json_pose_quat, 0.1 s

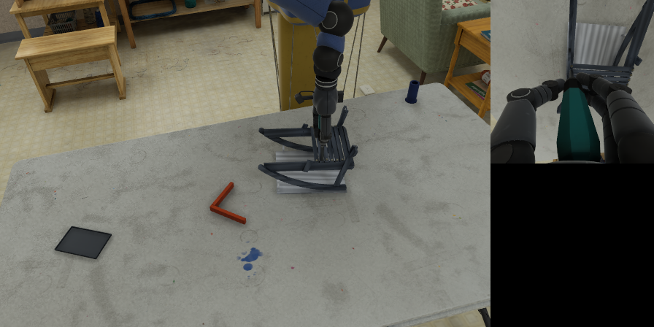R 905 -303 233, -2 1 -100, -97 24 2, 17, tips 0 -23 176, 15 16 177, -15 18 177. Base. Camera 1864 -687 1038, -74 11 -66, 20 98 -7
{"arm": {"position": [0.905, -0.303, 0.233], "rotation": [0.006, 0.618, -0.786, -0.011], "gripper": 0.017, "thumb": [0.000, -0.023, 0.176], "index": [0.015, 0.016, 0.177], "middle": [-0.015, 0.018, 0.177]}, "base": [0.000, 0.000, 0.000]}

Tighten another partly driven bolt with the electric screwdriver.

{"arm": {"position": [0.904, -0.303, 0.231], "rotation": [0.007, 0.618, -0.786, -0.011], "gripper": 0.003, "thumb": [0.000, -0.002, 0.167], "index": [0.015, -0.002, 0.170], "middle": [-0.015, 0.002, 0.170]}}
